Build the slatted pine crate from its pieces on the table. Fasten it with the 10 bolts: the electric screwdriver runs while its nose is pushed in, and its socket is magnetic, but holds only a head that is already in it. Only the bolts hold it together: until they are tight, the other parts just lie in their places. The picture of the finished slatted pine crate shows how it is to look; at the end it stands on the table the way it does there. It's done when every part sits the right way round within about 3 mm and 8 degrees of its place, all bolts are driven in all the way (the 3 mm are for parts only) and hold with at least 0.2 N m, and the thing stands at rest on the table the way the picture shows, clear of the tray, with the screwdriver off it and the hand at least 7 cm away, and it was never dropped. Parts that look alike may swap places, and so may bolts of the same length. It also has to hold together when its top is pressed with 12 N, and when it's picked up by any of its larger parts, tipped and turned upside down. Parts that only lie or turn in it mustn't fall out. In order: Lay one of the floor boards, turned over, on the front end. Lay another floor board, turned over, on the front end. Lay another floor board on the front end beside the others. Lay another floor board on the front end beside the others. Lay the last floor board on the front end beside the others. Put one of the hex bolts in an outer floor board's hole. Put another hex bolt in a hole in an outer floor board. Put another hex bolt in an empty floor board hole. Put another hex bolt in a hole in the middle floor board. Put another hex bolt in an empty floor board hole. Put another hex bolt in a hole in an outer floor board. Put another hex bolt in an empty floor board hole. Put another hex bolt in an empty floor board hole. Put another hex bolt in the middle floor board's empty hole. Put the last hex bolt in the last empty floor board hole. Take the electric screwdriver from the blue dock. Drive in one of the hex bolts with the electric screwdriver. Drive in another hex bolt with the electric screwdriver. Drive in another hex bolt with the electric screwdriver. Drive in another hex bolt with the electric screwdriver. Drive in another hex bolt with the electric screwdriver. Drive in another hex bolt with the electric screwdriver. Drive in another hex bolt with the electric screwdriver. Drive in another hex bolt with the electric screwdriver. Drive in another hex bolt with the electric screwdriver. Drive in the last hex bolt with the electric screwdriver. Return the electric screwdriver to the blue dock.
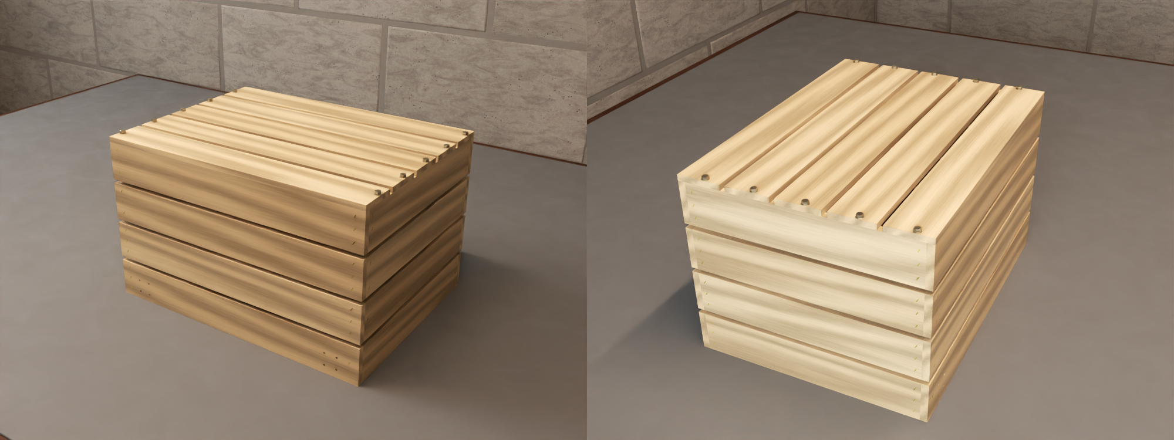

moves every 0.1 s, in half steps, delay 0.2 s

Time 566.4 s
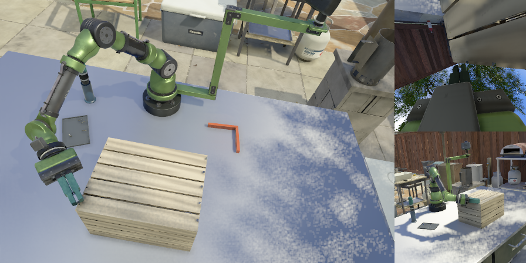C551 R444659316559521422580500560006e441606419

hold
R500500500500500500514
R500500500500500500505
hold
hold
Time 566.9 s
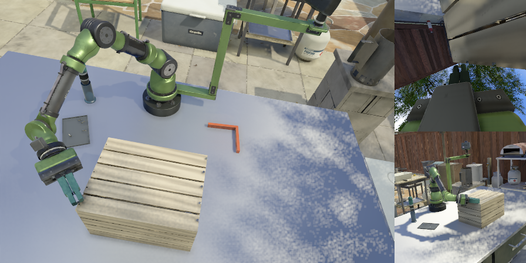C551 R444659316558521422580500560006e441606419

hold
hold
hold
hold
hold
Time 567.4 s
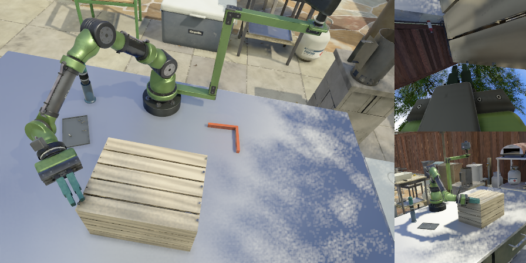C551 R444659316559521422580500560011e441606419

hold
hold
hold
hold
hold
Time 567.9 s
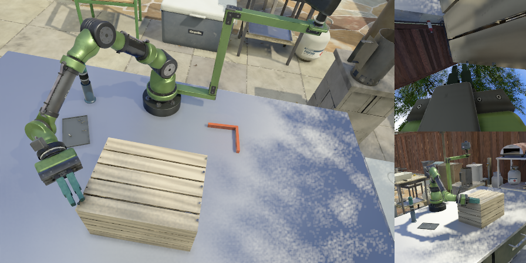C551 R444659316558521422580500560011e441606419

hold
hold
hold
hold
hold
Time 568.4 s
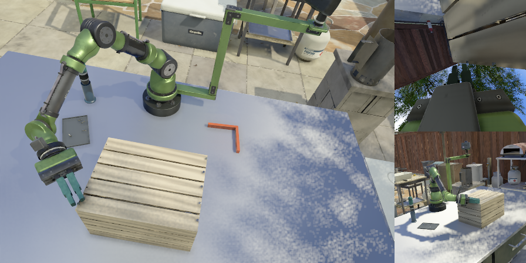C551 R444659316558521422580500560011e441606419

hold
hold
hold
hold
hold
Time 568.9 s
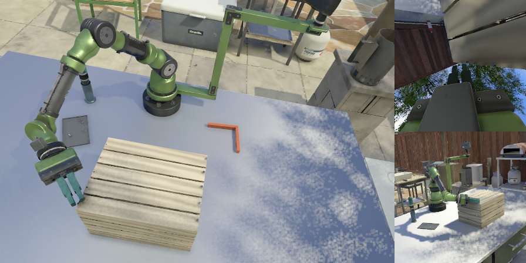C551 R444659316558521422580500560011e441606419

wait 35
R500496500
R500492500
R494488504501500503500
R488488510502502507500
R477490521506504513500
